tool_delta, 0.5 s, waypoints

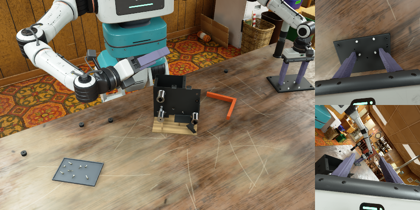R -2 455 811, 75 0 66, 48 -69 -54, 80. L 618 776 1142, 0 100 0, -99 0 -13, 76. Base. Camera 798, 0 63 78, 100 1 0

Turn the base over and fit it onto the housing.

R500500500500500500500 L501500500500500500471 B500500500
